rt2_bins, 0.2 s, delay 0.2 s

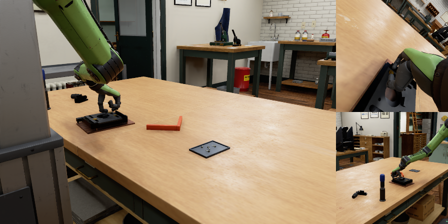R 417 -528 34, -1 2 -100, 3 -100 -2, 9, tips 18 30 106, 18 64 108, 7 44 72, -10 40 63. Base. Camera -646 20 389, 74 -61 -29, -64 -77 -1

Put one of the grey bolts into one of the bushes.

0 128 128 128 128 128 128 225 128 128 128 128 128 128 128 128 128 128 128 128 128 128 128
